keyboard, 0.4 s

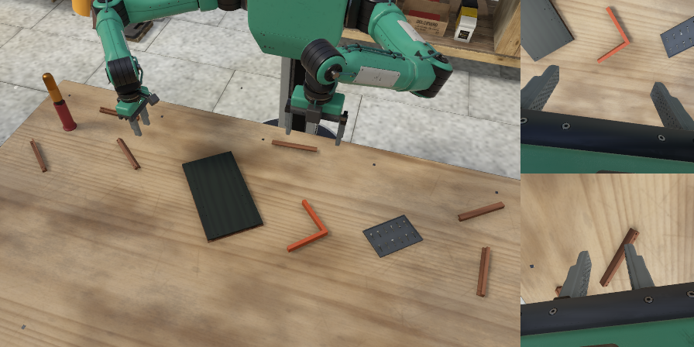R -364 967 986, 6 100 -2, -35 0 -94, 40. L 129 750 742, 0 100 0, 96 0 -30, 110. Base. Camera 1122, 0 77 64, 100 0 0

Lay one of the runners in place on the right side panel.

R> a43 f45 s4 i2 e24 j2
